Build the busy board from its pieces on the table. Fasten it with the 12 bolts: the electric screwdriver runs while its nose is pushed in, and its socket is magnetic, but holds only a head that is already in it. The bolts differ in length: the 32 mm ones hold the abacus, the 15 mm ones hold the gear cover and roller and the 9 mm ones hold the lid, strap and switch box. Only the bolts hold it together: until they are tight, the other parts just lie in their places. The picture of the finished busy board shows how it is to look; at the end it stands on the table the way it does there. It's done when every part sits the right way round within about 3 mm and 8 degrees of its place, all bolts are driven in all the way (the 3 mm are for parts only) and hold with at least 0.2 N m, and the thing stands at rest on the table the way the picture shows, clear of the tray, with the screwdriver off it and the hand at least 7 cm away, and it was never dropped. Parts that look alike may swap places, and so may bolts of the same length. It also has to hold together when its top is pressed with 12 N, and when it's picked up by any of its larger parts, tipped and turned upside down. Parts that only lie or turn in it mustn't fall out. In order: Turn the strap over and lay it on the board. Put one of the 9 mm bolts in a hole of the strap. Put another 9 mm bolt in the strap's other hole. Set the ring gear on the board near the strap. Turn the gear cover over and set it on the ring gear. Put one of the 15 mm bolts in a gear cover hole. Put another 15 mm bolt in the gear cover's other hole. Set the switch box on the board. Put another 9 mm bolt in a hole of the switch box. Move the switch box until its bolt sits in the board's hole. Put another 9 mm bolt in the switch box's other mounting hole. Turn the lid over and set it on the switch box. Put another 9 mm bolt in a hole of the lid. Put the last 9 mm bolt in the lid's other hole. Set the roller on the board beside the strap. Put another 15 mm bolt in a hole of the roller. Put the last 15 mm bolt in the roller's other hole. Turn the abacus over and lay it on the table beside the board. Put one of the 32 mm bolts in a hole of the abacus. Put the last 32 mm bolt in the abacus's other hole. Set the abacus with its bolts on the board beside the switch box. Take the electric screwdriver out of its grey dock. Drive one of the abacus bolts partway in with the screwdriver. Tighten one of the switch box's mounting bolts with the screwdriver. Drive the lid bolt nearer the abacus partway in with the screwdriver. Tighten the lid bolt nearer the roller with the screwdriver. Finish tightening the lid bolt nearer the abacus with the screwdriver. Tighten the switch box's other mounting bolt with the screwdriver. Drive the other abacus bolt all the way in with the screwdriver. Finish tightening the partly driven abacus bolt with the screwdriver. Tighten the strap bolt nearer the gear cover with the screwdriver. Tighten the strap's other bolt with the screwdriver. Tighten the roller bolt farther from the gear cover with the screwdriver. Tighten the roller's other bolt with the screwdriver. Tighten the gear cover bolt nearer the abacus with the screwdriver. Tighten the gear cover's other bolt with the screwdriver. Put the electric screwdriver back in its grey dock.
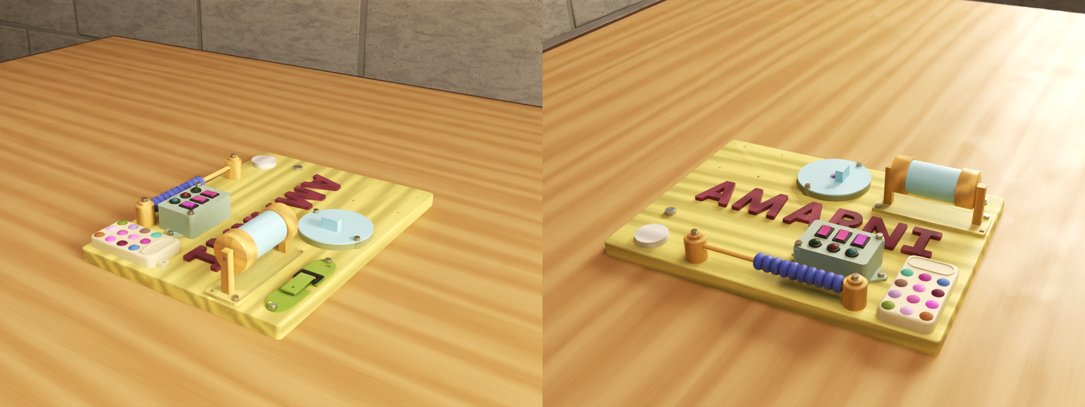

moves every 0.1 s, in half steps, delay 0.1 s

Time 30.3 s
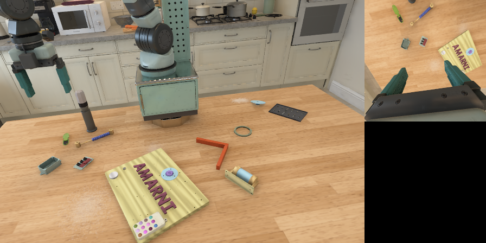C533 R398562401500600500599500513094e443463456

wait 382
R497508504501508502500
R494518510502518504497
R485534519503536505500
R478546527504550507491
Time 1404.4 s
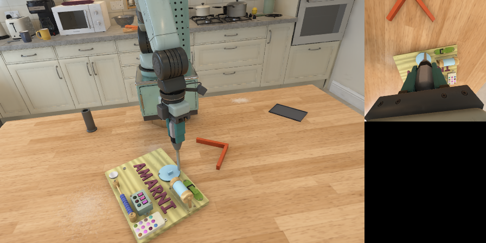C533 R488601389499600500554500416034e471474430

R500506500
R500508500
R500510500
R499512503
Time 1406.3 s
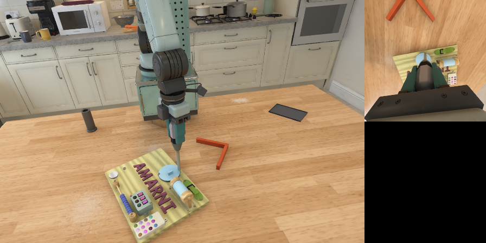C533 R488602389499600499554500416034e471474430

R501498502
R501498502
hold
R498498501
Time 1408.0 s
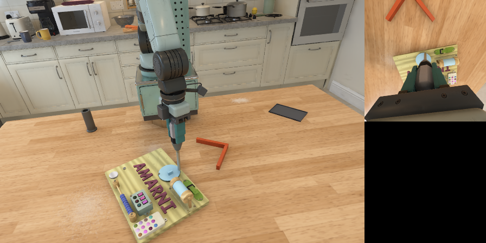C533 R488602390499600499553499415034e472474430

R499500498
R499502498
R499506498
R498508501
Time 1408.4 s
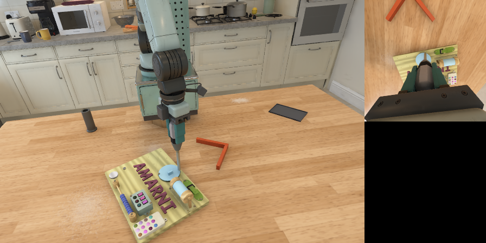C533 R488602389499600499553500415034e471474430

R498508501
hold
R500504500
hold
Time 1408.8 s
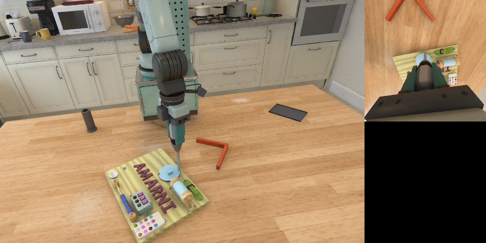C533 R488602389499600499553500415034e471474429

hold
hold
R501506502
hold
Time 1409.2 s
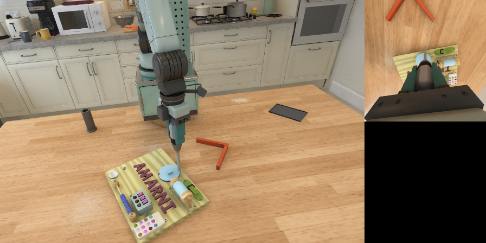C533 R488602389499600499553500415034e472474429

hold
R498504501
hold
hold
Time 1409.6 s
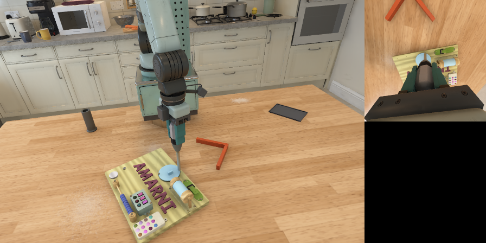C533 R488602389499600499553500415034e472474429

R500506500
hold
hold
hold
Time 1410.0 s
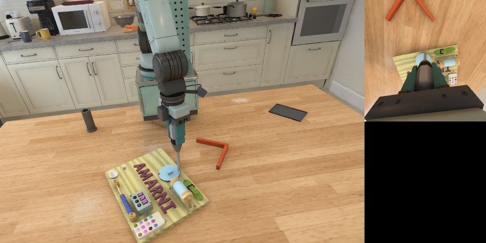C533 R488603389499600499553500415034e472474429

hold
R500506500
hold
R498506501
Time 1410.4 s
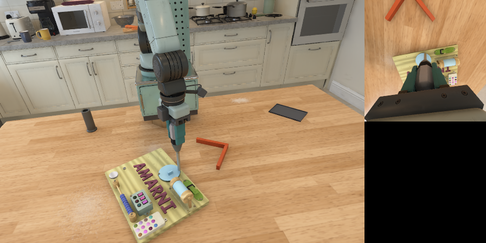C533 R488603389499600499553500415034e472474429

hold
hold
hold
R500506500
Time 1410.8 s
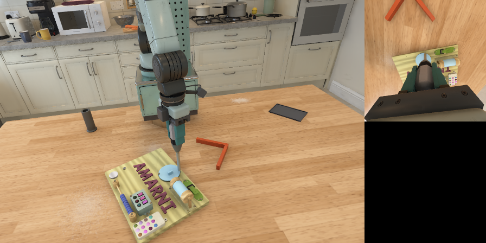C533 R488603389499600499553500415034e472474429

hold
hold
hold
hold
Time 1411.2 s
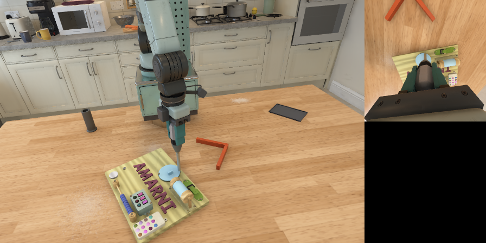C533 R488603389499600499553500415034e472475429

hold
hold
hold
hold
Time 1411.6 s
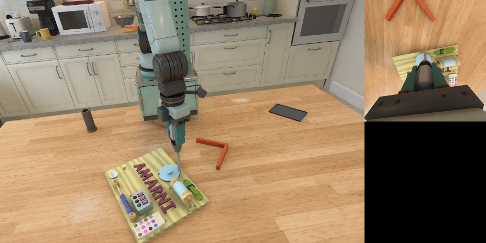C533 R488603389499600499553500415034e472475429

hold
R498506501
hold
R500506500
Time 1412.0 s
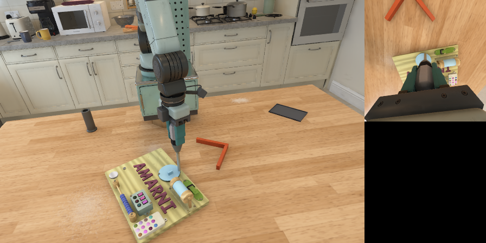C533 R488603389499600499553500415034e472475429

R500506500
hold
hold
hold
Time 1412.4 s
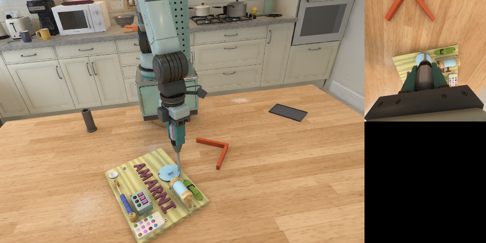C533 R488603389499600500553500415034e472475429

hold
hold
hold
hold
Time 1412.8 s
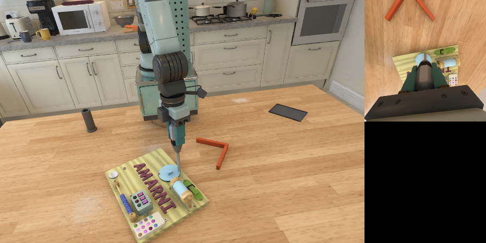C533 R488603389499600500553500415034e472475429

hold
hold
R499506498
hold
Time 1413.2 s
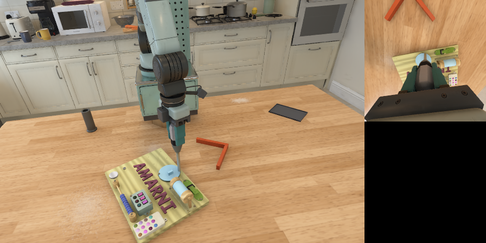C533 R488603389499600500553500415034e472475428

hold
hold
hold
hold
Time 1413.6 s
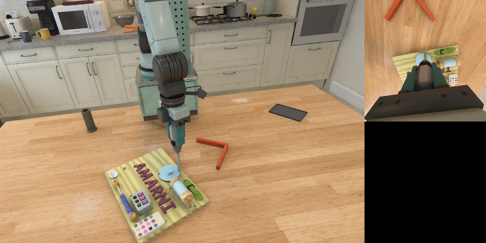C533 R488604389499600500553500415034e472475428

hold
hold
hold
hold
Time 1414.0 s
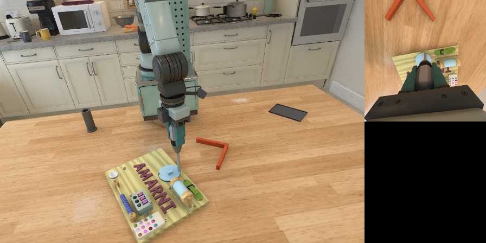C533 R488604389499600500553500415034e472475428

hold
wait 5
R500492500498496501500
R501468502498492501500
R499458503500490500500
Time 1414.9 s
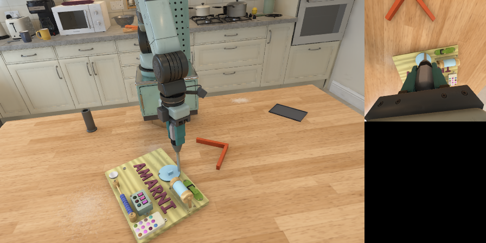C533 R488601389499600499555500417034e471474430

R500470500
R499490498500498500500
R500498500
hold
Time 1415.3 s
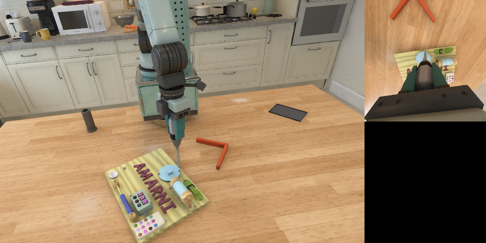C533 R488598389499600499558500418034e470472432

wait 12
R497498499
R487498498
R472496494500502500500
R455494492500504500500
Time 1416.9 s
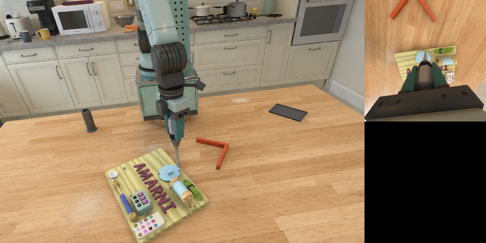C533 R486598389499600499558500418034e469472433

R443492489500506500500
R438492489500506500500
R440492489500506500500
R458498493
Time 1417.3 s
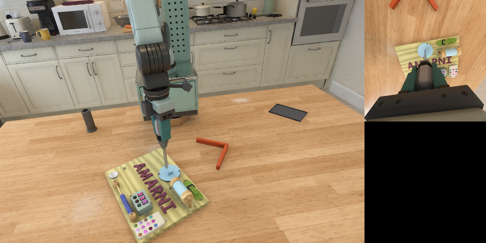C533 R475597387499600499554500416034e463471433

R474502498
R491502500
hold
hold
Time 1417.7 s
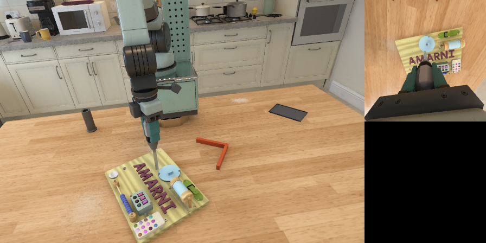C533 R470597386499600499554500416034e461472433

R500498500
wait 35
R500500500
R501506502
R503510501
R504510503
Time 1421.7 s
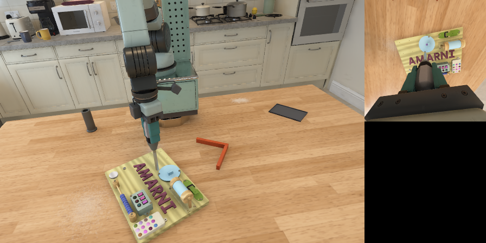C533 R470598387499600500553500416034e461472432

R503508501
R504510503
R503510501
R501510502
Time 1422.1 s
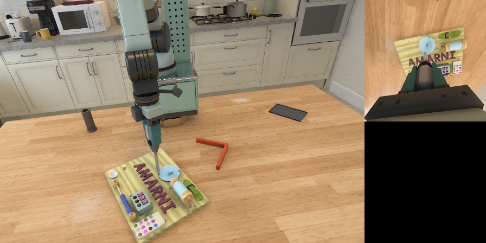C533 R471601387499600499554500416034e462473431

R500510500
R500510500
R500506500
R500502500
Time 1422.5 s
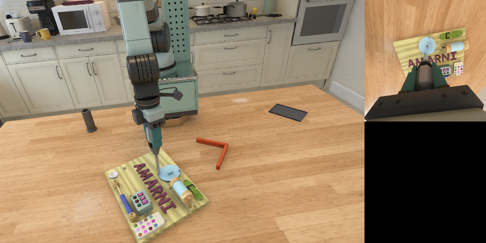C533 R471603387499600500554500416034e462474429

R500504500
R500506500
R501508502
R501510502
R501512502
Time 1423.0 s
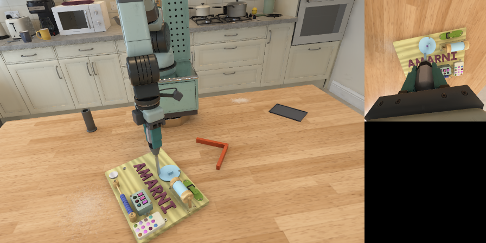C533 R471603387499600499553500416034e462475429

R500510500
hold
hold
hold
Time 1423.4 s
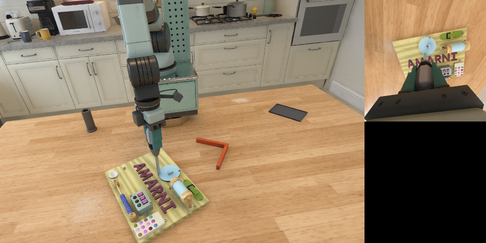C533 R471604387499600500554500416034e462475428

hold
hold
hold
hold
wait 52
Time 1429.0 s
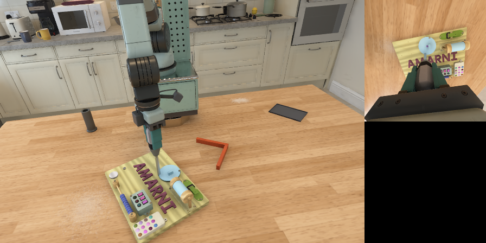C533 R471604387499600500554500416034e462475428

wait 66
R500484500499496498500e488494511
R500460500499490498500
R502462499500490500500
R502478499
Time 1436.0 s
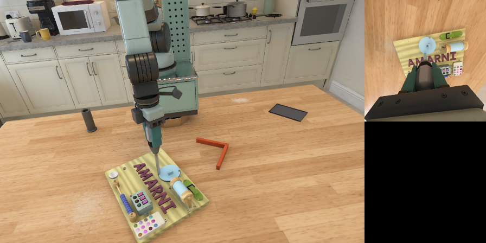C533 R471599387499600499557500418034e461472432

hold
hold
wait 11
R494488501
R485478501
